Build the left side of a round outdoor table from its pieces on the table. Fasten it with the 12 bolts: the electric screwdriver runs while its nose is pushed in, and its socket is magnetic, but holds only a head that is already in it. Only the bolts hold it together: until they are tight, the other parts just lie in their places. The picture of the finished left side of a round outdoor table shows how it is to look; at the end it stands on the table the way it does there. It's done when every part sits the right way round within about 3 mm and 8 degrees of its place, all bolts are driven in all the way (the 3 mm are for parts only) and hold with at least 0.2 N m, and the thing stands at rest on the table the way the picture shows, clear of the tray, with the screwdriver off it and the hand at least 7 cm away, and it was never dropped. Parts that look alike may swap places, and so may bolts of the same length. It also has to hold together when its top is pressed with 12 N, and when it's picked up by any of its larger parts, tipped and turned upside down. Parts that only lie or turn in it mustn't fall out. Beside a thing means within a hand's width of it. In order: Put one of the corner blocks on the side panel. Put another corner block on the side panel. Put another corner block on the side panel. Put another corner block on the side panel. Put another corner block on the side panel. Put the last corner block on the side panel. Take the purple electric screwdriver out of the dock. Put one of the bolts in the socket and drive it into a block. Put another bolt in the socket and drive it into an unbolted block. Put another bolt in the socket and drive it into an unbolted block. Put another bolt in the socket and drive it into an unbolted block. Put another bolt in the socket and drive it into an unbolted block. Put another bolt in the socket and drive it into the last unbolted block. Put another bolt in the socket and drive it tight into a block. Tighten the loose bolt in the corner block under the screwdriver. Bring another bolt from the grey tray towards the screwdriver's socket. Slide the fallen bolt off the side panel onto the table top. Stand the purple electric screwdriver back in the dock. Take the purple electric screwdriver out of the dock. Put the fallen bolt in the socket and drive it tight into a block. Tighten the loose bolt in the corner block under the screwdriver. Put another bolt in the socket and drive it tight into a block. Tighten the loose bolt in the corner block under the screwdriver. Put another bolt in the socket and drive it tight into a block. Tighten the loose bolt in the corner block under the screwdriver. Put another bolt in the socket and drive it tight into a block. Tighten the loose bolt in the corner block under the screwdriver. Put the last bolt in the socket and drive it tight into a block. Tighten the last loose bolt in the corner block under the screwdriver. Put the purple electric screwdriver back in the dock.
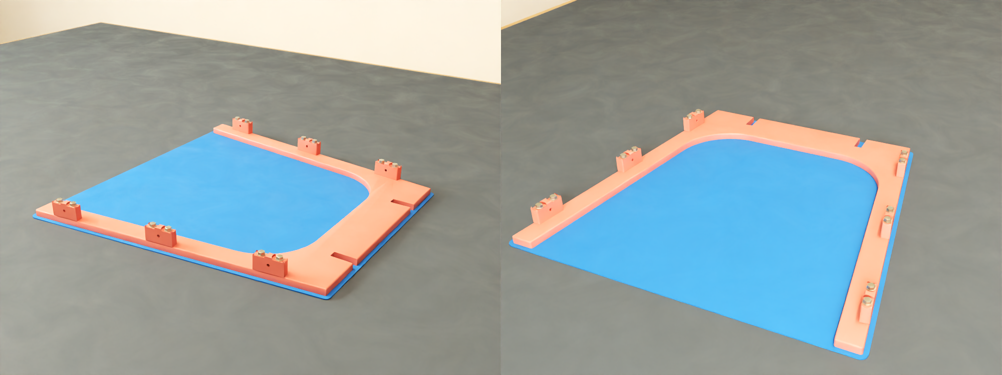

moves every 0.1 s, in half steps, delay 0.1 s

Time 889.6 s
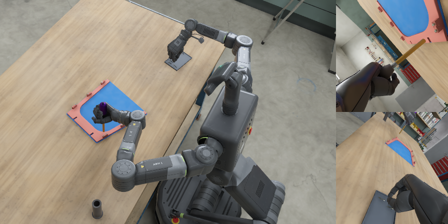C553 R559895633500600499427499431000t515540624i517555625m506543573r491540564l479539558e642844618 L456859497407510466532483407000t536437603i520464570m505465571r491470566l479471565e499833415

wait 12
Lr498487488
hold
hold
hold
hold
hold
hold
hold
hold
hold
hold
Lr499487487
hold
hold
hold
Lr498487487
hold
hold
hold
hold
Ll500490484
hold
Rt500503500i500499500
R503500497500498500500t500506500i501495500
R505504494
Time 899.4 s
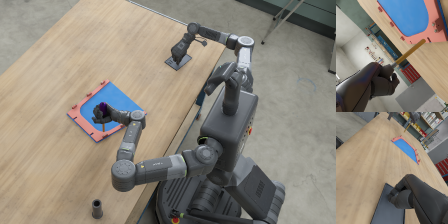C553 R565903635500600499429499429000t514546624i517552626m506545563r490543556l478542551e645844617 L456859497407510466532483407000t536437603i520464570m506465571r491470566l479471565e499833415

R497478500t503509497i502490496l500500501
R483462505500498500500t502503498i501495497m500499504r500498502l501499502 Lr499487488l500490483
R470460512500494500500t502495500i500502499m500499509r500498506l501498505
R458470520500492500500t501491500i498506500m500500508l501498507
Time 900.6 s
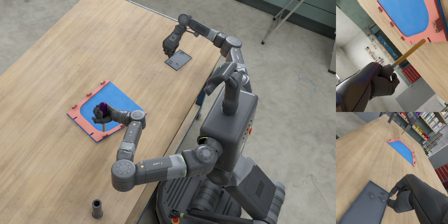C553 R553895642500600499435499424000t515536625i516557626m506544574r490541565l479539559e628848618 L456859497407510466532484407000t536437603i520464570m506465571r491470566l479471565e499833415

R500496497
hold
hold
hold
hold
hold
hold
hold
hold
Ll500490483
hold
hold
hold
hold
Lm500491483
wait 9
Ll501489483
hold
hold
hold
Ll500490483
hold
Lr499487486
hold
hold
Ll499490483
hold
hold
hold
Lr498487487
hold
hold
hold
hold
Rt500503500i500497500
R506500492t500506500i500495500
R514504486i501494500
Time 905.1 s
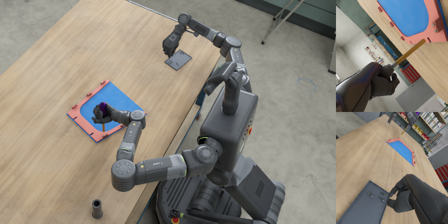C553 R552895642500600499435499424000t515537625i516556626m506544574r490541566l479539559e628848618 L456859497407510466532483407000t536437603i520464570m505465571r491470566l479471565e499833415

R514506486t501504499i501496499
R513504490t501508497i502492497m500500499r500500499l500500499
R508502494t501512496i502488496m500500497r500500497l500500497 Lm501490483
R507500495t501513496i502487496l501500497
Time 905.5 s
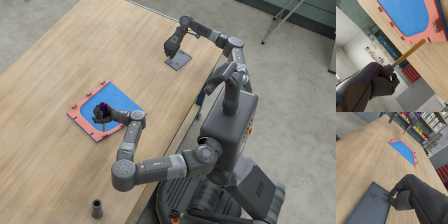C553 R555896640500600499435500424000t515542624i517552625m506544574r490541565l479539559e631848618 L456859497407510466532483407000t536437603i520464570m505465571r491470566l479471565e499833415

Rt501512496m500500497r500500497 Ll500489483
Rm500500497r500500497l501501498
Rt501510497i501491497m500500497l500500498
Rt501509497m500500497r500500497l500500498
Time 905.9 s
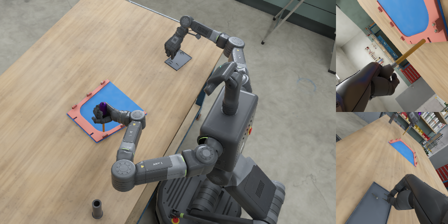C553 R555897639500600499435499424000t515542625i518551626m507544570r490541561l479540556e632848618 L456859497407510466532483407000t536437603i520464570m506465571r491470566l479471565e499833415

Rm500500497r500501498l500501498
Ri500492497l500501499 Lm500490483
hold
Rt501509498i501493498m500500501
Rt501503499i500501500m500500503r500500502l500499502
R500500497t501503499i500501500m500500505r500499504l500499504
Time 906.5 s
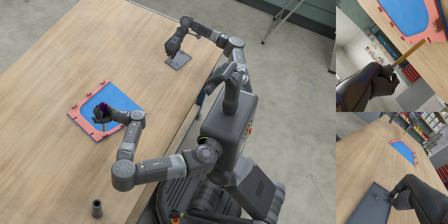C553 R555897639500600499435499424000t514540625i517550625m507544566r490541559l479541554e632848618 L456859497407510466532483407000t536437603i520464570m506465571r491470566l479471565e499833415

R500506497t502511496i502490496m500500503r500499503l500499503
R501510498t502514495i503486495m500500498r500501499l500501499 Lr499487488
R501510498i502486495r500500497l501501498
R501510498r500500497l501501498
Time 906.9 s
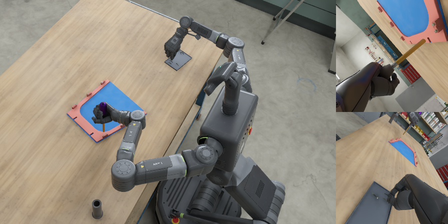C553 R555898639500600499435499424000t515542624i518552626m507544570r490541562l478540556e632849618 L456859497407510466532483407000t536437603i520464570m506465571r491470566l479471565e499833415

R501510498m500500497r500501497l500501498
R501510498m500500497r500501497l500500498
R501508498m500500497l500500498
Rm500501498r500501498l500501498
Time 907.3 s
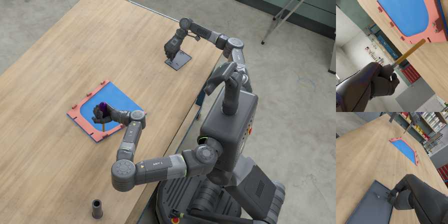C553 R555901640500600499435499424000t514542624i517552626m507544565r490542558l479541553e631849618 L456859497407510466532483407000t536437603i520464570m506465571r491470566l479471565e499833415

R500500497l500501498
Rm500501499 Lr498487487
R501500496
R503500497
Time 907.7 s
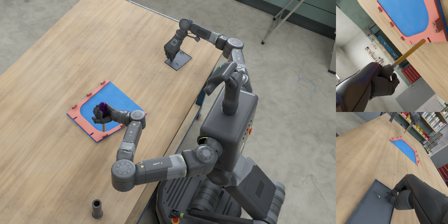C553 R555902640500600499435499424000t514542624i517552626m507545563r490543556l478542551e631850618 L456859497407510466532483407000t536437603i520464570m506465571r491470566l479471565e499833415

R503500497
R501500498 Lm500490483
R500500497
R500500497e497494500
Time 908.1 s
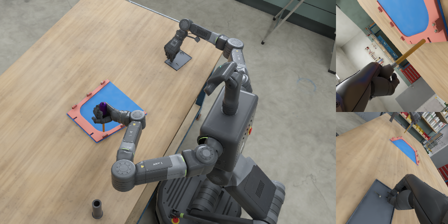C553 R555903640500600499435499424000t514542624i517552626m507545563r490543556l478542551e632850618 L456859497407510466532483407000t536437603i520464570m505465571r491470566l479471565e499833415

R501502496t502510498i502490497l500500501
R501496498t502508497m500500502r500500501
Rl500499502
Rt502506498i501493498m500499503r500499502l501499502
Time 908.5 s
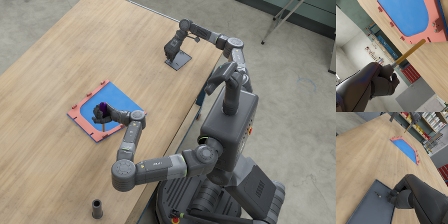C553 R555902639500600499435499424000t514544624i517551625m507545564r490543557l478542552e631849618 L456859497407510466532483407000t536437603i520464570m505465571r491470566l479471565e499832415

Rt502509497i501491497
Rt502507498i501493497
Rt501501500i499500500m500500502r500499502l500499502
Rt502506498i500495498m500500504r500499504l500499503
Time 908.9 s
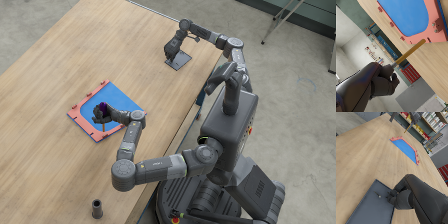C553 R555903639500600499435499424000t514543624i517550625m507544566r490542559l479541553e631849618 L456859497407510466532483407000t536437603i520464570m505465571r491470566l479471565e499832415

Rt502512496i501488496m500500501r500500501l500500501
R506498499t502510498i502491497m500500498r499501499l500501499
R513498500t502508497m500500498 Ll499490484
R514498501t502506498i501494498
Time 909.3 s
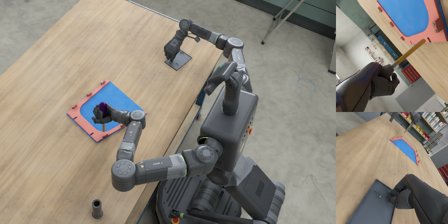C553 R556903640500600499435499424000t513544625i517551625m507544567r490542560l478541554e632849618 L456859497407510466532483407000t536437603i520464570m505465571r491470566l479471565e499832415

R514498501t502508497i501491497
R510498500t502503499i500497499m500500502r500499501l501499501
Rm500500503r500499503l501499502
R504498498t502503499i500498499m500500504r500499504l501499503 Ll500490483
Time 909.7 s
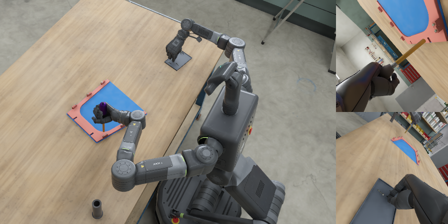C553 R558903640500600499435499424000t513543625i517550625m507544567r490542560l478541554e633849618 L456859497407510466532483407000t536437603i520464570m505465571r491470566l478471565e499832415

Rt502504499i500497499m500500503l500499503
R501496498t502501500i500501500m500500503r500500502
Rr500500502l500500502
Rm500500502
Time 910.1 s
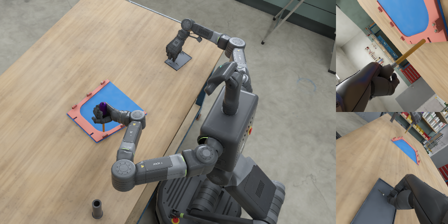C553 R558903640500600499435499424000t513541625i517549625m507544571r490541563l479539557e634849618 L456859497407510466532483407000t536437603i520464570m505465571r491470566l478471565e499832415

Rm500500502r500500502
Rl500500501
Lm500490484
hold
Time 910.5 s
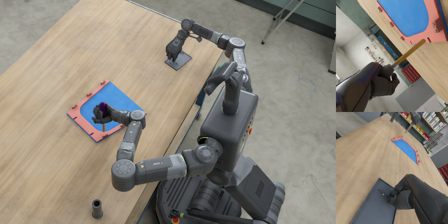C553 R558903640500600499435499424000t514541625i517549625m507544574r490541566l478539559e634849618 L456859497407510466532483407000t536437603i520464570m505465571r491470566l478471565e499832415

hold
Rt501503499
R501494498
R501484498
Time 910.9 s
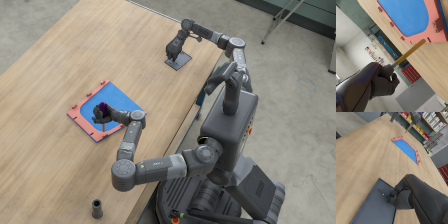C553 R558903640500600499435499424000t514541625i517549625m507544574r490541566l478539559e634849618 L456859497407510466532483407000t536437603i520464570m505465571r491470566l478471565e499832415

R495472496500498500500t501502499
R484462492502494501500t501500500i499504501
R473462489500492500500t501497500i498509502 Lr499487486
R469472488500490500500t501496500i498509501
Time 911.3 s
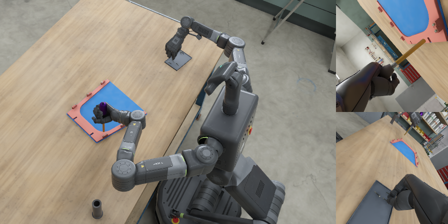C553 R556897640500600499437499423000t514540625i517550625m507544574r490541566l478539559e633848618 L456859497407510466532483407000t536437603i520464570m505465571r491470566l478471565e499832415

R472484490500492500500i499507500
R479492491500494500500
R489496494500496500500 Lm500491483
R495496496
